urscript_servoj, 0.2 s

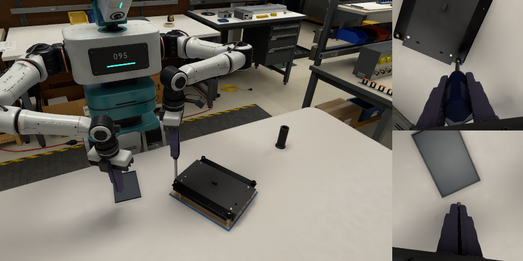R joints 84 35 -101 108 -96 75 -66, 399 -108 94, -4 6 -100, 64 76 2, 2. L joints 95 30 -91 105 -86 90 -44, 422 91 212, 0 0 -100, 86 -50 0, 29. Torso joints 382. Base. Camera 1091 -165 782, -74 37 -57, 43 90 2
servoj([1.4680, 0.6075, -1.7552, 1.8880, -1.6717, 1.3115, -1.1508]) # right
rq_move(252) # right
servoj([1.6514, 0.5184, -1.5898, 1.8383, -1.4931, 1.5699, -0.7746]) # left
rq_move(198) # left
set_torso([0.382])
set_base([0.000, 0.000, 0.0000])

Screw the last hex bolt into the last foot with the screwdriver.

servoj([1.4415, 0.6645, -1.7151, 1.8765, -1.6171, 1.2668, -1.0954]) # right
rq_move(255) # right
servoj([1.6524, 0.5183, -1.5888, 1.8380, -1.4915, 1.5717, -0.7744]) # left
rq_move(255) # left
